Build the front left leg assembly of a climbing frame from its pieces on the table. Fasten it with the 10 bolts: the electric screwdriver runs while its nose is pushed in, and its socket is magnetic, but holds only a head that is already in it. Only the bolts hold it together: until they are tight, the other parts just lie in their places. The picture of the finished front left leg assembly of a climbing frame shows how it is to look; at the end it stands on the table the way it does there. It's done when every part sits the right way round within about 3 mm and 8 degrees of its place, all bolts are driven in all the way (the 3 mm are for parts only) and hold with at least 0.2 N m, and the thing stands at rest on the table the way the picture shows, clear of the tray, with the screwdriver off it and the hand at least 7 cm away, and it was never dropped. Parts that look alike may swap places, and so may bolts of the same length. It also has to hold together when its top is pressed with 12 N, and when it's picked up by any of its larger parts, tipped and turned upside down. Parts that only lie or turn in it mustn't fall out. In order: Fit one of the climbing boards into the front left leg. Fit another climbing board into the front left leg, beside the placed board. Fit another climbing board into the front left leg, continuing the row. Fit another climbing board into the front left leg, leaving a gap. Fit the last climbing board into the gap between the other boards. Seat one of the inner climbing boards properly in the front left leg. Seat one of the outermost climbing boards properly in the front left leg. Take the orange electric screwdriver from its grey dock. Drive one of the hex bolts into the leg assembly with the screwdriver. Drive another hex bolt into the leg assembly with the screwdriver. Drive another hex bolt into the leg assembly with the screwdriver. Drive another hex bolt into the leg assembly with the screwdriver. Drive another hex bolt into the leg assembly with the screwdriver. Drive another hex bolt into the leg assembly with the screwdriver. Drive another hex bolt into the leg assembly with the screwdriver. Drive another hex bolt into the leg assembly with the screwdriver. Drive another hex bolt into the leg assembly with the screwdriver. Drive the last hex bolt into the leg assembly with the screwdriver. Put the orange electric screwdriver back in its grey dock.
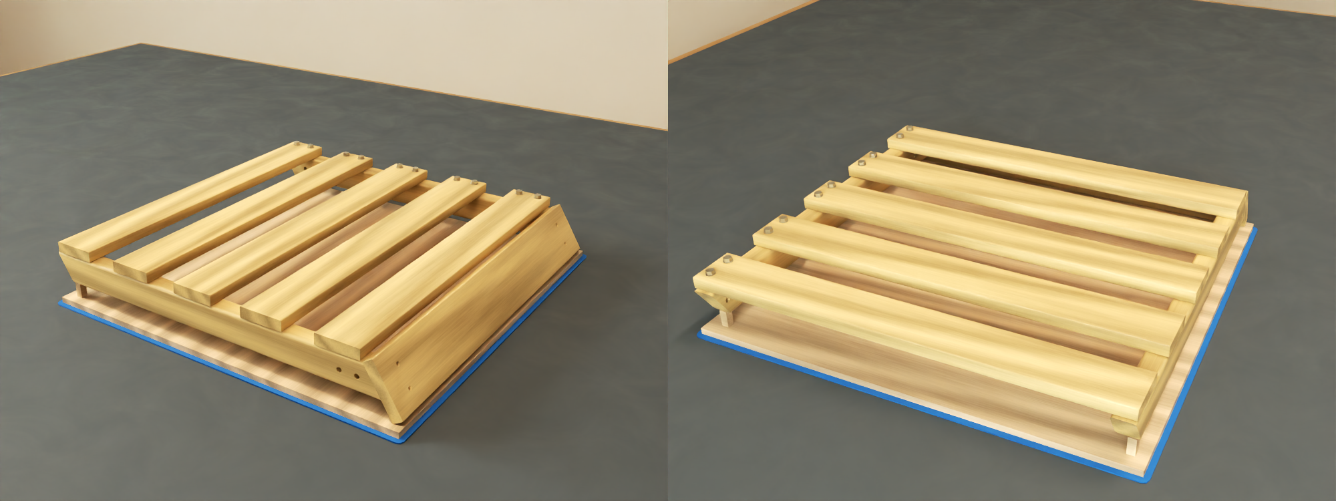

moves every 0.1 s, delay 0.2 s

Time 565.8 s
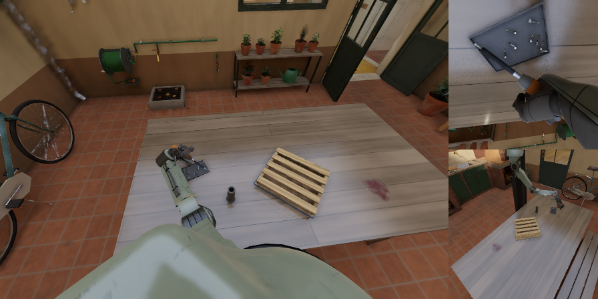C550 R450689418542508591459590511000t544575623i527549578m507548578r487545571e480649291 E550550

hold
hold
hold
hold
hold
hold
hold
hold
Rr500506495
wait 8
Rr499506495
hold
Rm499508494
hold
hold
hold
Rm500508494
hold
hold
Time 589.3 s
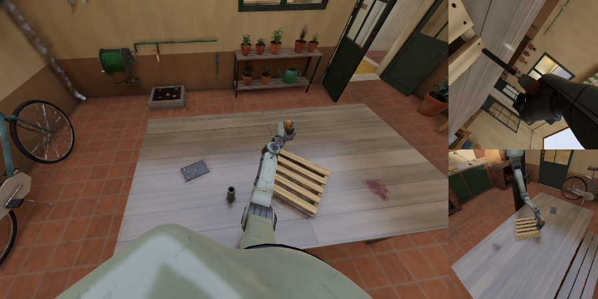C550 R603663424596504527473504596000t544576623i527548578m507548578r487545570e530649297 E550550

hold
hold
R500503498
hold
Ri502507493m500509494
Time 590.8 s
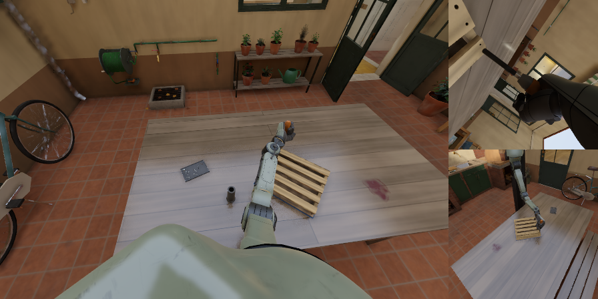C550 R603663424596504527472504596000t544576623i527549578m508548578r487545571e531649297 E550550

R500503498
hold
hold
Rm499508494
hold
hold
Rr500505495
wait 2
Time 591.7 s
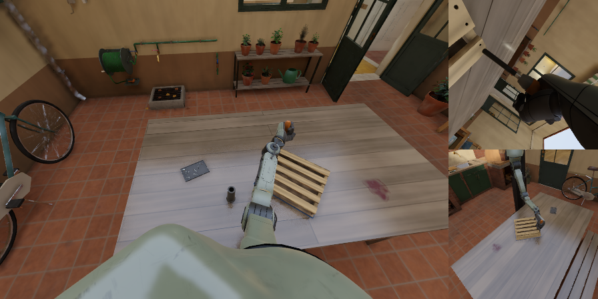C550 R603664424596504527473504596000t544576623i527549578m507548578r487545571e531649297 E550550

Ri501507492
hold
Rm501508494
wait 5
R500502498
R499500498
R499498498
R498496499m500508494
R498495499i501507492
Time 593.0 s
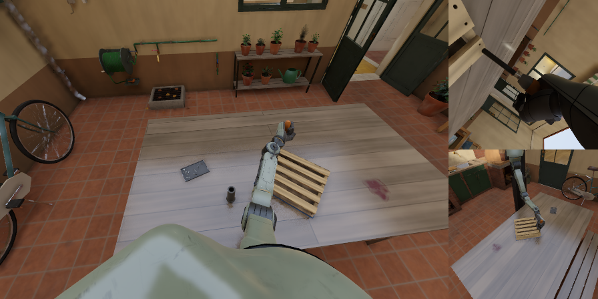C550 R603663424596504527473504596000t544576623i527549578m507548578r487545571e530649297 E550550

R499492499
R499489500m499508494
R499488500
R499495499
hold
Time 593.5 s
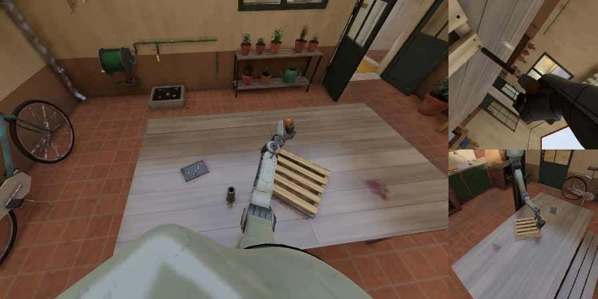C550 R603659423596502526474504596000t544576623i527549578m507548578r487545570e530649296 E550550

hold
hold
hold
hold
hold
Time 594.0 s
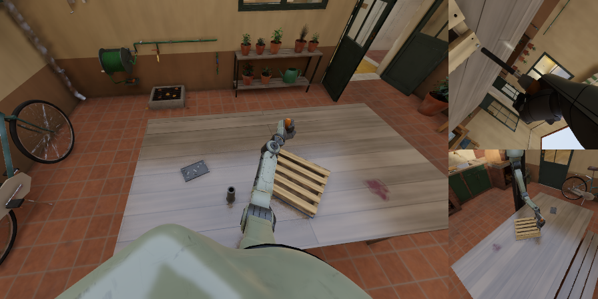C550 R602659423596502526474504596000t544576623i527549578m507548578r487545570e530650296 E550550

hold
Rr499505495
hold
Rm500508494
Rr499506496
hold
hold
hold
hold
hold
hold
hold
Rr500506495
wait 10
Rm500509495
Ri500507492
hold
hold
hold
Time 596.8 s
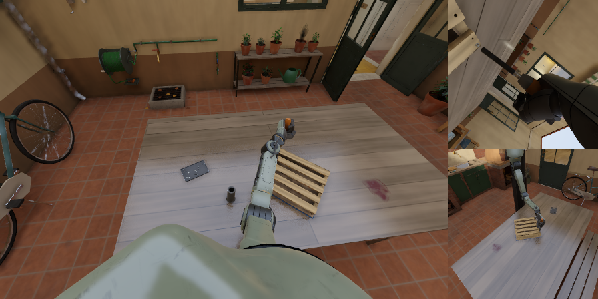C550 R602659423596502526474504596000t544576623i527549578m507548578r487545571e530650295 E550550

Rm500508494
Ri501507492
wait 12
R500499500
R498496500
R493494499500498501500
R484493497500496501500
R475494495500494501500m500508494
R465495493500491501500
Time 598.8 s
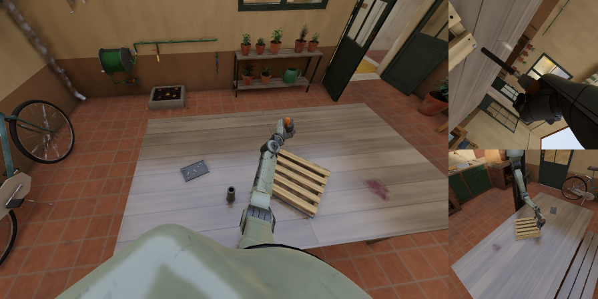C550 R599657423596502529471504596000t544576623i527549578m507548578r487545571e528651293 E550550

R457496492500488501500r499506495
R452497491500487500500
R450498491500487500500
R451499491500487501500
R452499491500487501500
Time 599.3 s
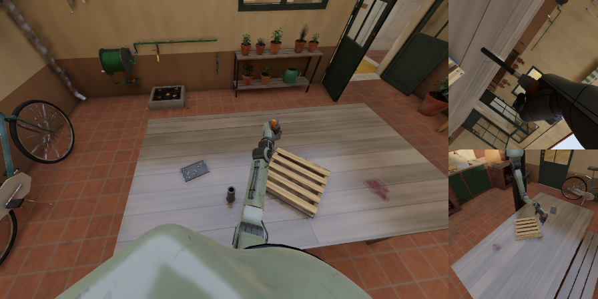C550 R575656419587503549451504587000t544576623i527549578m507548578r486545571e521659280 E550550

R452500491500487500500
R452501491500488500500
R452502491500488501500
R452503491500487501500
R452504491500487501500
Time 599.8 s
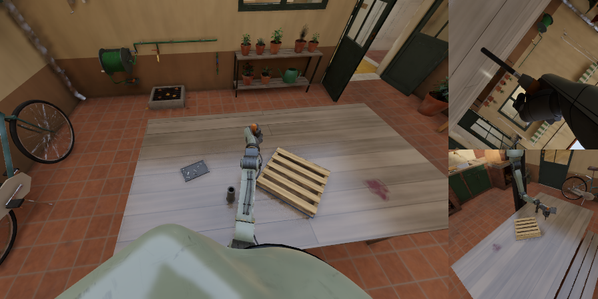C550 R550656415575503566433504575000t544576623i527549578m507548578r486545571e517663271 E550550

R452505491499487501500
R451505491499488501500
R450505491500488501500
R451505491500487500500
R453506492499487500500
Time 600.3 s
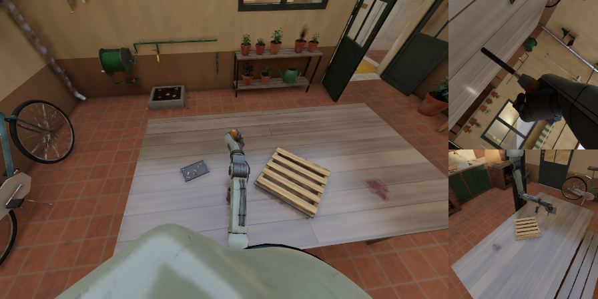C550 R519659410555504583417504555000t544576623i527549578m507548578r486545571e512666260 E550550

R453505492499488501500
R452506492500488501500r500506495
R451507491500487501500
R451507490499487501500
R452507489499488501500i501507492
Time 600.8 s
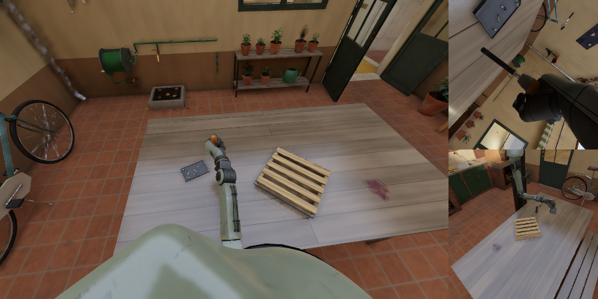C550 R494662406537504593407504537000t544576623i527549578m507548578r487545570e511667256 E550550

R453508488499488500500
R455510489499488500500
R459511490499490500500
R469512492499492501500
R481512495499494501500m499508494
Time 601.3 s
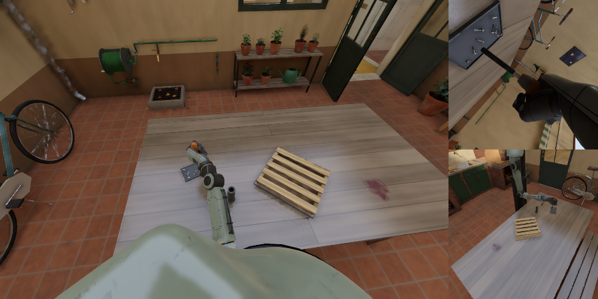C550 R466667399515504599401504515000t544576623i527549578m507548578r487545570e508667254 E550550

R491511498
R498508500
R500505500499499500500r499506496
R501502500
hold
